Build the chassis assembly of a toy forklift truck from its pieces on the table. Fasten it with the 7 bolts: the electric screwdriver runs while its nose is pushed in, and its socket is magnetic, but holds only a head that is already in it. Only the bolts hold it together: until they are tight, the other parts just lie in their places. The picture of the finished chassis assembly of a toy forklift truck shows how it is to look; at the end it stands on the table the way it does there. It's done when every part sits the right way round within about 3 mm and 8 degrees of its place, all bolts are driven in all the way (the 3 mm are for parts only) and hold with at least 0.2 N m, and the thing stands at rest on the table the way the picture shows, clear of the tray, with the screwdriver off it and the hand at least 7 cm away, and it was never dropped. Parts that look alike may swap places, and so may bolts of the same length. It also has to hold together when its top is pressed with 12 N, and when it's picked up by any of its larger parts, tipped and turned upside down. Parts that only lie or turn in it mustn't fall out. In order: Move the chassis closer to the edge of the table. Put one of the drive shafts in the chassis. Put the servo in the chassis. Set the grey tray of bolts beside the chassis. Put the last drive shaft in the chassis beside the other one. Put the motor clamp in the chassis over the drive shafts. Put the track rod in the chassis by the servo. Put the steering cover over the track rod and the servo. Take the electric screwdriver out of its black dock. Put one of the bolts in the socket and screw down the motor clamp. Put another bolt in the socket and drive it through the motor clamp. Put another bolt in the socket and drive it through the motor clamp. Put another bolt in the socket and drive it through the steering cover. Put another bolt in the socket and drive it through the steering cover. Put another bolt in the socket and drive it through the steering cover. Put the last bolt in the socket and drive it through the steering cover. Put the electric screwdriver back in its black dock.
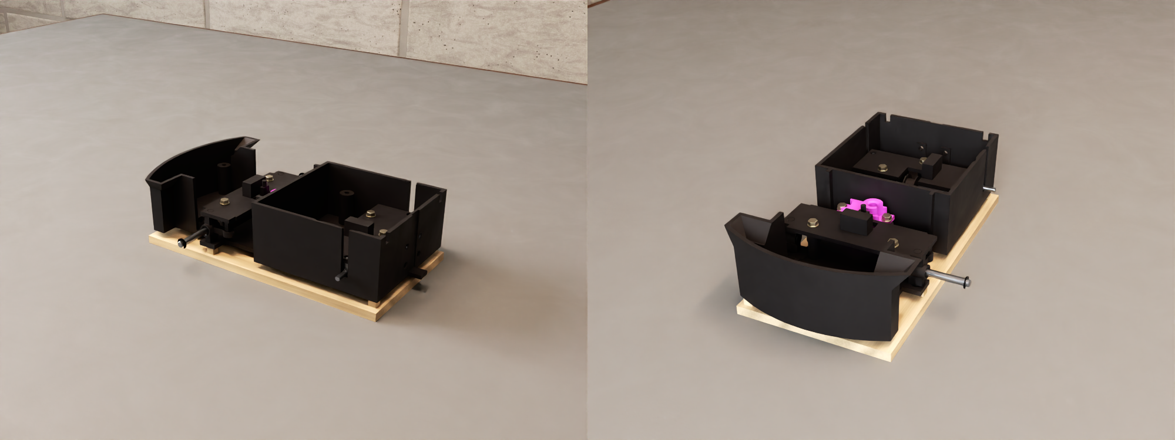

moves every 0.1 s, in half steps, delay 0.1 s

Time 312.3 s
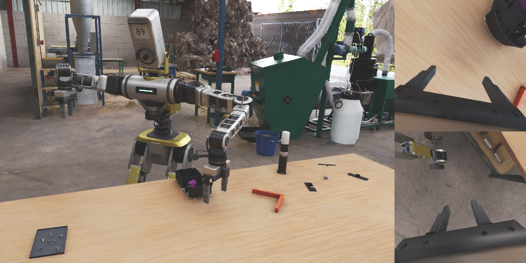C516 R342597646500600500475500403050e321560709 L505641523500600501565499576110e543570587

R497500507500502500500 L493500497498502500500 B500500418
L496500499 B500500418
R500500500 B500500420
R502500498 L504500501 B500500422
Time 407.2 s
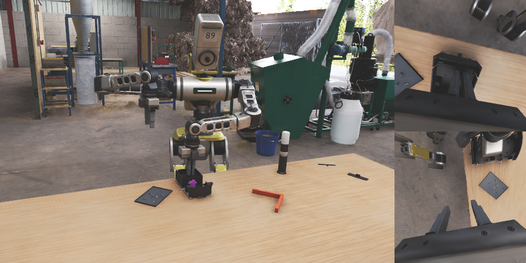C516 R449597607500600501547501412050e389558643 L495650597498600499592503538006e563587625

L500508500
hold
L500504500
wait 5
L498502500
hold
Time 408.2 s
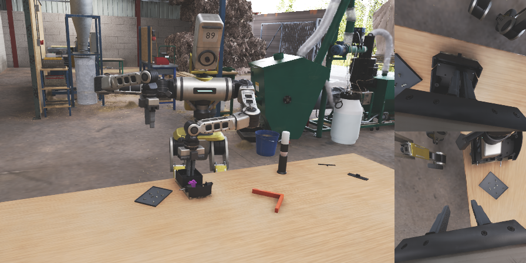C516 R449597607500600501547501412050e389558643 L495651597499600498592502538006e563588625

L500502500
hold
hold
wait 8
L500502500502500500515
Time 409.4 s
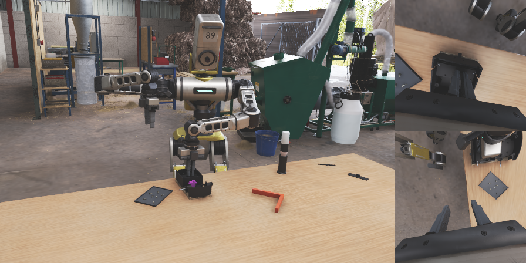C516 R449597607500600501547501412050e389558643 L495650597498600498592502538006e563588625

L500502500502500500507
L500502500
hold
hold
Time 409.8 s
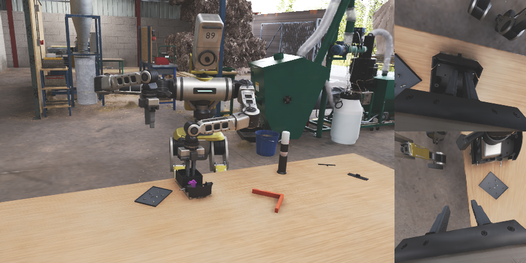C516 R449597607500600501547501412050e389558643 L495651597498600499592502538013e562588625

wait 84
R500500500500500500470 L500498500
R499502496500512498500 L500484502
R500504490499526494500 L498464502
R503506483499544488500 L500446500
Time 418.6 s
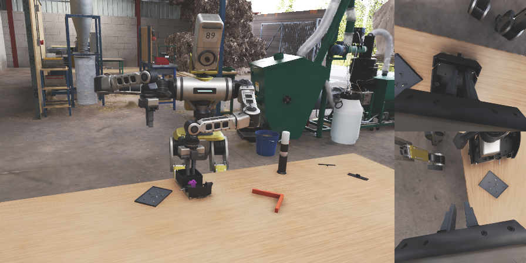C516 R449597605503600500534499406020e389559644 L495646597498600499592502538013e563586624

R503508477501558484500 L500438500
R502508473503566483500 L502432500500498500500
R500508473504568483500 L506428499
R502508473506568482500 L508428498500498500500
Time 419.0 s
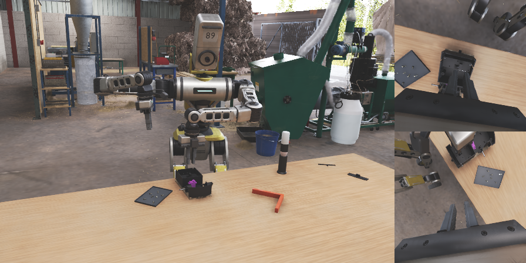C516 R449599599516599498485501401020e388561646 L496630597498600499592502539013e565579623

R502508473508568482500 L508430500500496500500
R502506473510568481500 L511428504500494500500
R502506473512568479500 L514426507502494500500
R502508473514566479500e494500509 L521424510502492500500
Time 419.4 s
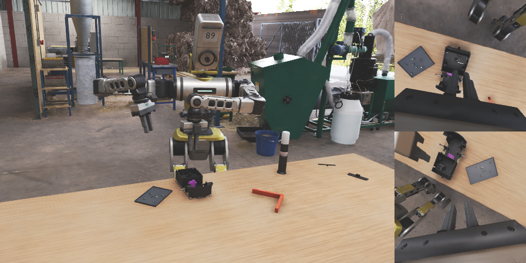C516 R450601593529596495439514422020e386562648 L499614598498600499590502543013e567571622

R500508471516564480500 L529426510500488500500
R500508471518564480500 L543432517500482500500e542450505
R500508473522564479500e497506505 L556440525502476500540e558440512
R500506473524564478500 L571452528502470500540
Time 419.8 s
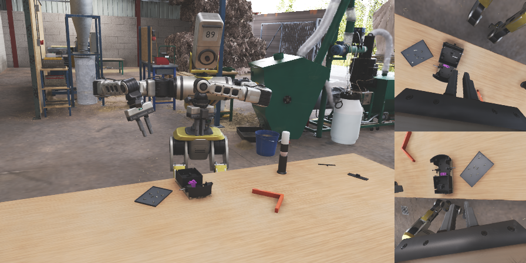C516 R450603588539592493416533458020e386563649 L507601602498600499584502554016e576559623

R502506473524562477500 L584470531502464500540
R503510475528560476500 L593488535502460500540e591492532
R500506473530560477500 L596498537502460500540
R502506473532558477500 L598502536502460500516
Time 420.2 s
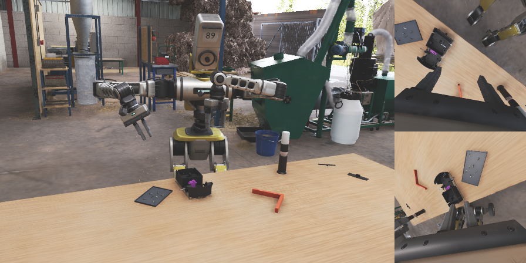C516 R451604581552585490416553514020e386565649 L529597610498600499563502578101e595557630

R502506471534558476500e503498495 L602502536502458500500
R500506473536556476500 L599500534502458500500
R500504473536554476500 L595500535502458500500
R500508473538554476500 L595500535502458500500
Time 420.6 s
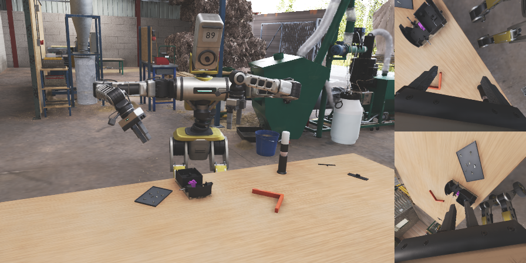C516 R451605576562578489439556555020e386565648 L548597617499600498538502592101e615558643

R500506473540552475500 L597500534502460500500
R501506475540548475500 L597500534502460500500
R501506477538544478500 L595500535502460500500
R500504482531534481500 L595502535502460500500
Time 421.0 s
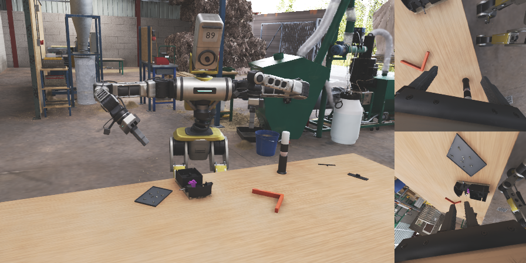C516 R451607570570570486475542587020e387567646 L569597625499600499508501600101e629560663

R499502488522522487500 L596502537502460500500
R501500494511512494500 L594502537502460500500
R502500498503504497500 L593502535502460500500
L593500535502460500500
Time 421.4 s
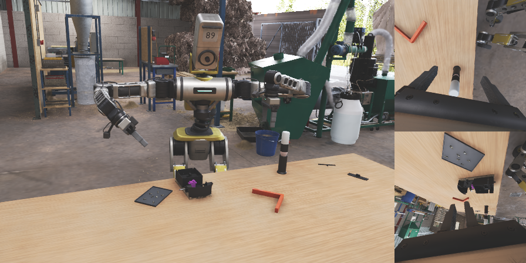C516 R451607569573566486488534593020e388567645 L590597633498600499478500597101e636563685

L596500537502458500500
L596500537502458498500
L597500534500460498500
L597500532500460498500
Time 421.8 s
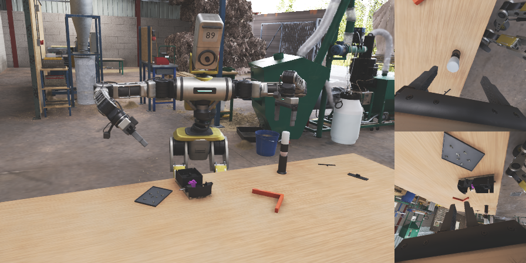C516 R451607569574566486487534593020e388567645 L611597641499600499448500586101e637565705

L597500532502460500500e492510557
Re500494500 L595500533502460500500
L595500533500460498500e490508539
Re500496500 L595502533500460498500
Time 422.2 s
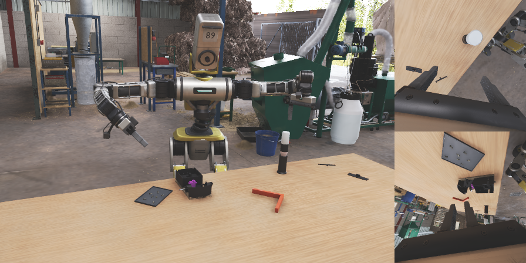C516 R451607569574566486487534593020e388567645 L632597648499600500425499566101e635566716

L595504533502460500500e493510524
Re500494500 L597502532502460498500
L597500534500458498500e498506509
L591512534500462498500
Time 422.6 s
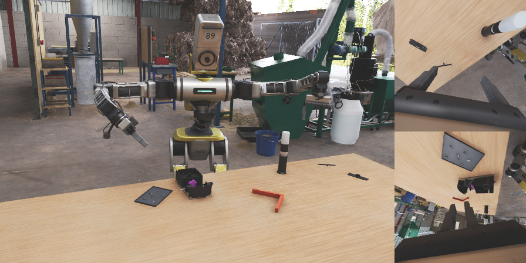C516 R451607569573566486487534593020e388567645 L654597656499600500408499539101e633566720

L583534533500466500500
L567554527502472498500
L551570520502478498500
L538576514500484498500
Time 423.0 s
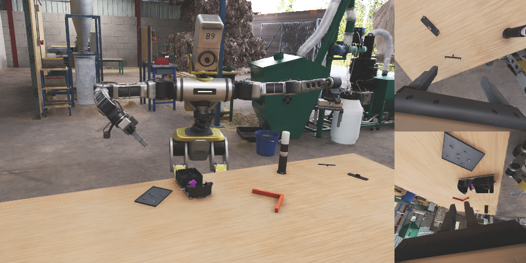C516 R451607569573566486487534593020e388567645 L670611662499600500401499517101e633566722

L529578510500488498500e499506504
Re500492500 L520580508500492500500
L513580505500494500500e502504498
L509580504500496498500
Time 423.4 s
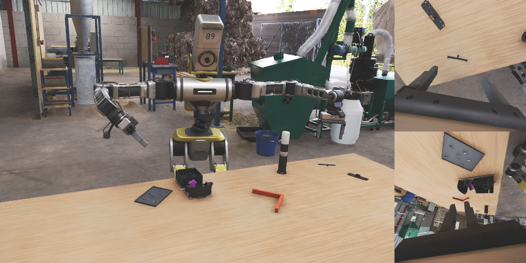C516 R451607569573566486487534593020e388567645 L674626664499600501401499511101e633566722

L507580503500496498500
L506574501
L504570501
L502560500
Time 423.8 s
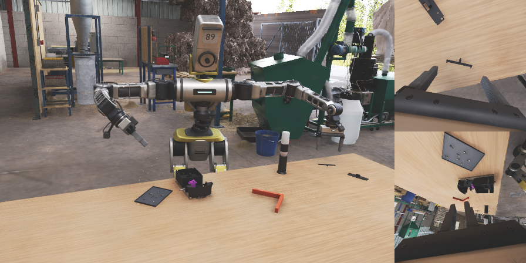C516 R451607569573566486487534593020e388567645 L675643665500600501400500509101e634567719

L500548500
L500528500
L500510500
hold
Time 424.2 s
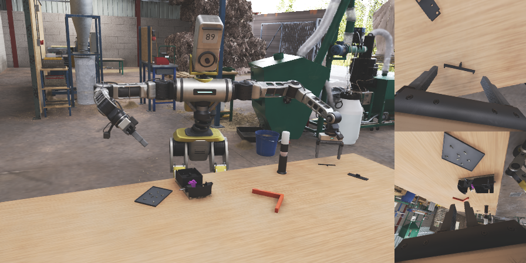C516 R451607569573566486487534593020e388567645 L675650665500600500400500509101e635568717

hold
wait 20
L500504500
L500518500
L502530500498500502500
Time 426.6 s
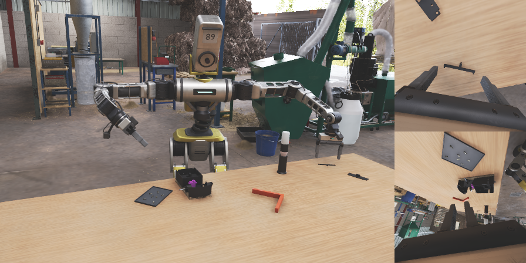C516 R451607569573566486487534593020e388567645 L675651665500600500400500509101e635568716

L502534498
L502532500
L502528500
L500520500
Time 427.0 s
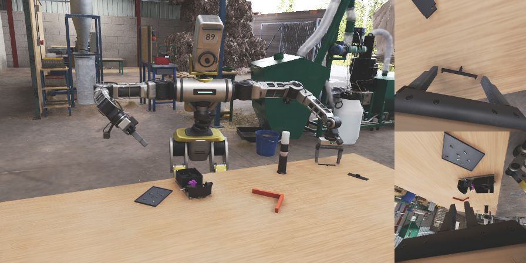C516 R451607569573566486487534593020e388567645 L676658664499600500400499509101e636568713

L500510500
L500504502500500500460
L500504502500500502460
L498502500500500502460
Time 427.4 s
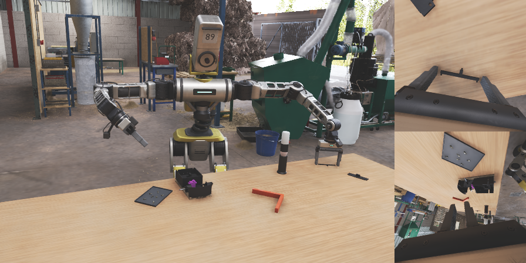C516 R451607569573566486487534593020e388567645 L676659664500600499400500509088e636569712

L498504500502500502490
L498504500500500502490
R500500500 L498504500500500502490
hold
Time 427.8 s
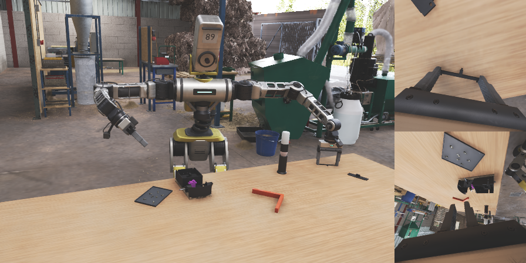C516 R451607569573566486487534593020e388567645 L676659664500600500400500509088e636569712

hold
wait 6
Le503482487
Re500500500
Le501492494
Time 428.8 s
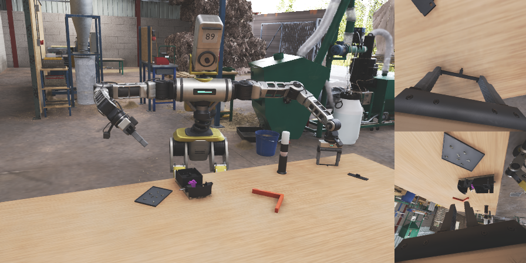C516 R451607569574566486487534593020e388566645 L676659664500600500400500509088e636567711

Re500508500
Le501492494
Re500506500
Le501496496
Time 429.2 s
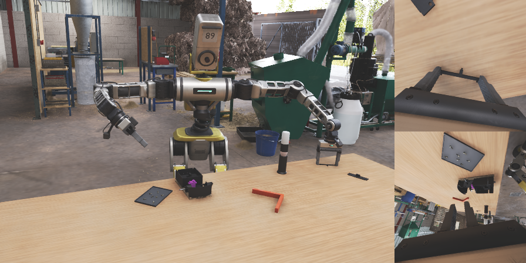C516 R451607569574566486487534593020e388567645 L676659664499600500400499509088e636567711

hold
hold
L500504500500500500500
hold
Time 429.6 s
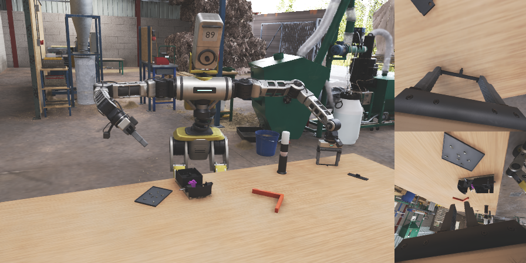C516 R451607569573566486487534593020e388567645 L676659664500600500400500509088e636566711

hold
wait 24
R502502500 L500500500
R514510497 L500484500
R527522494 L498464500
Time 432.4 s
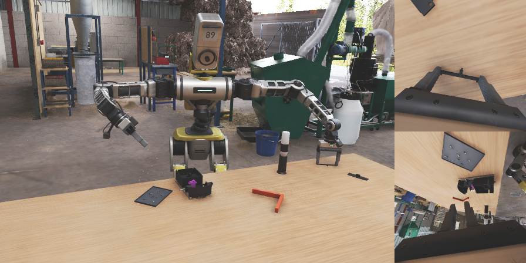C516 R452608568573566486487534593020e388567645 L676658664499600500400499509088e636566711

R538532494 L498446498
R541538493 L498434498
R543542491 L497428497
R543544491 L497428497
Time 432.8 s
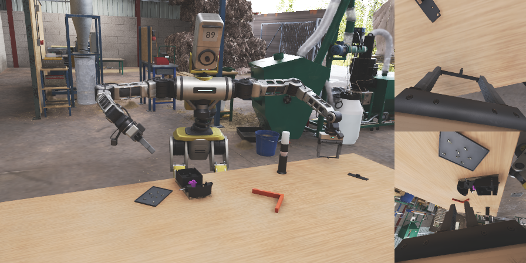C516 R461616567573566486487534593020e391569640 L675644664499600500400499509088e634564717

R537538492 L495428497
R527526494 L493426497500502502500
R516514497 L491424496e495502513
Re503500495 L489422494498502502500
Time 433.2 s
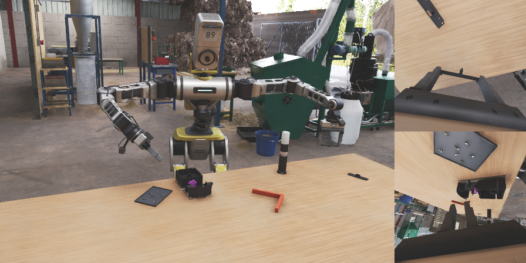C516 R468622566573566486487534593020e394572636 L673626663499600500401499510088e633563721

L486422491498504502500e499502506
L481422490
L473424487499506504500
L464424485499508504500
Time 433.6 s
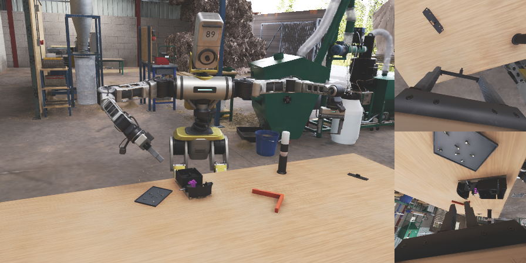C516 R468622566573566486487534593020e394571636 L669610661497600499401497513088e633563722

R500500500 L450430478497510505500
L436442471497514507500
L422462461496518509500
L412484453494518509500e505508485
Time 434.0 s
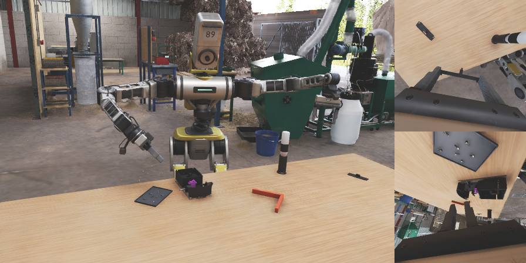C516 R468622566573566486487534593020e394571636 L653597653492600496403493525088e633562721

L408496452492520510500
L406498453492520512500
L404498453492520512500
L402500451492520510500
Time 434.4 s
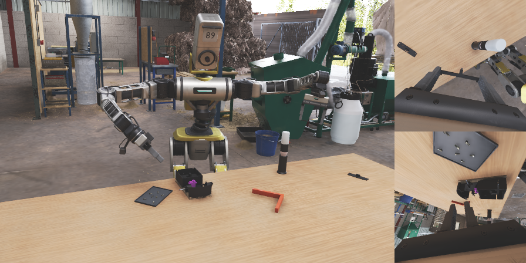C516 R468622566573566486487534593020e394571636 L635597644484599493408488538088e635563716

L404500451492520510500
L404500451490520510500
L406498451490520510500
L408496452490520508500
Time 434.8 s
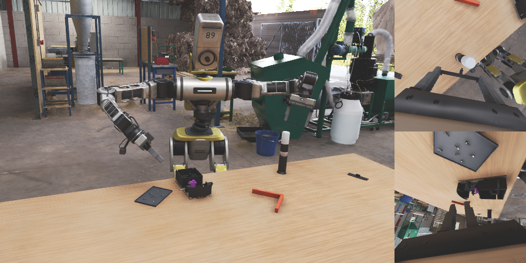C516 R468622566573566486487534593020e394571636 L614596634476597490416485553088e637564708

L408496450490520508500
L406498451488520509500
L404502451488518509500e501498438
L404502453488518509500
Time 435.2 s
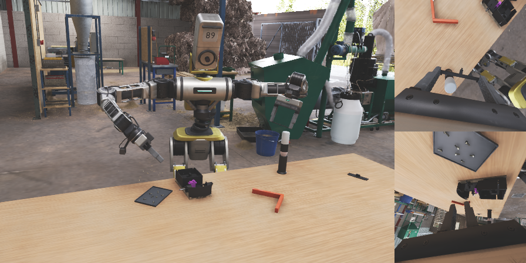C516 R468622566573566486487534593020e394571636 L590596621468594485427486567088e637565694

L402502453488520509500
L402500453487520507500e490502424
Re500506500 L404498451487518507500e484492424
L406498451487518507500e480482427
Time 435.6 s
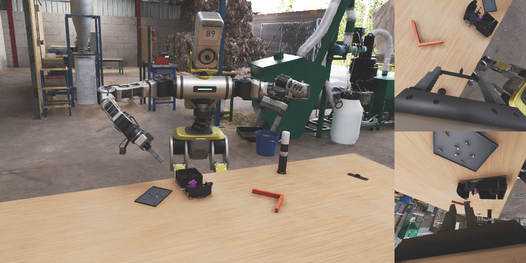C516 R468622565573566486487534593020e394571636 L572596612462591482437488577088e635565678

Re500504500 L408498450485518507500e474476428
L406498451485518507500e470474429
L406498451485516507500e464478428
L404496451485516505500
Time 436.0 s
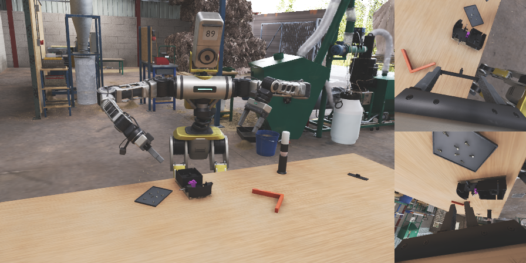C516 R468622566573566486487534593020e394571636 L551596602455587479449494586088e628560661

L404498453483516506500
L404498451483516506500
L405496449483516506500e443498434
L407496446483516506500
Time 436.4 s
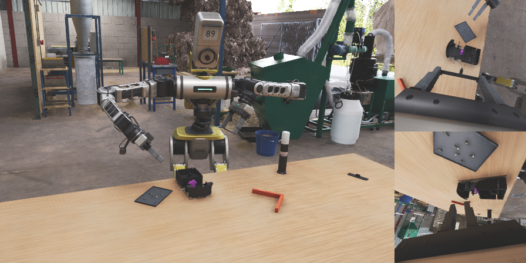C516 R468622566573566486487534593020e394572636 L529596591449582475460503592088e617559645

L407498446483516506500
L405500449483516506500
L406500451483516506500
L406498451483516506500
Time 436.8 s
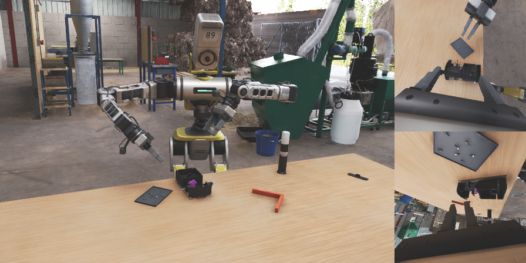C516 R468622566573566486487534593020e394572636 L508595580442577473472513595088e601561633

L408500450480514504500
L410504452480512504500
L415520455482512504500
L423538457485512505500
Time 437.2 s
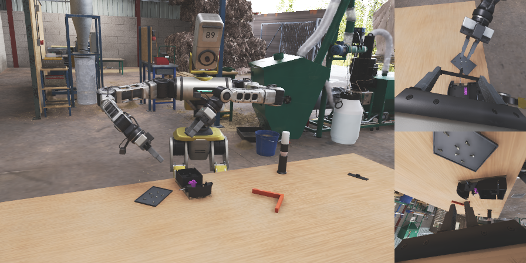C516 R468622566573566486487534593020e394572636 L488597570437571470482524595088e584564625

L439556464486508503500
L455570473488506503500
L472580482492504502500
L483586487494502501500
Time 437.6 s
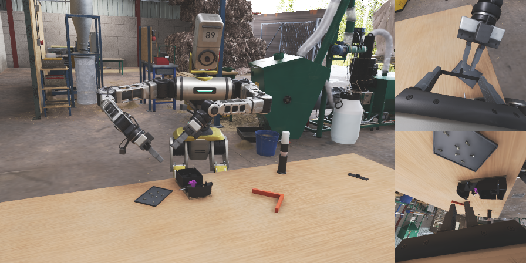C516 R468622566573566486487534593020e394572636 L476614564433567468487532594088e573574623

L490582492
L493576495498500500500e485534505
L498560498
L502544500
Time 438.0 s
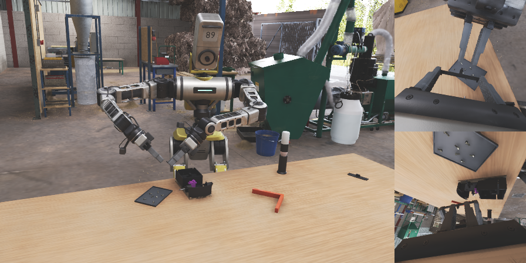C516 R467622566573566486487534593020e394572636 L475629563433566467487533593088e569582624

L504524499
hold
L500500500
hold
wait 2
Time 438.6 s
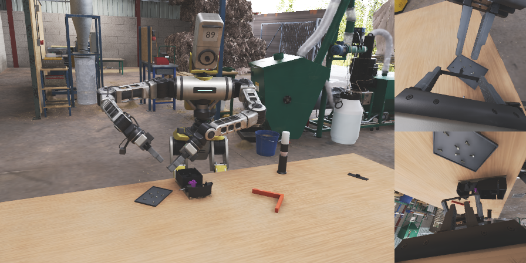C516 R468622566573566486487534593020e394572636 L475630563433566467487533593088e569583624

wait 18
R508506498
R520516496502500500500
R527524494
R525522495
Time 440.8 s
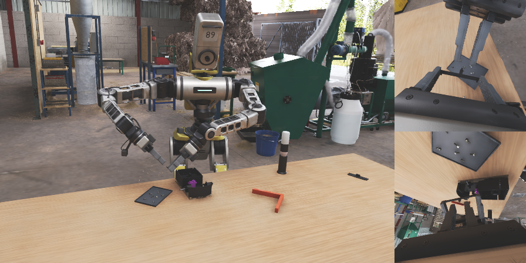C516 R472626565574566487487533594020e396573634 L475630563433566467487533593088e569583624

R522518495 L500500500
R518516496
R514512497
R506506499
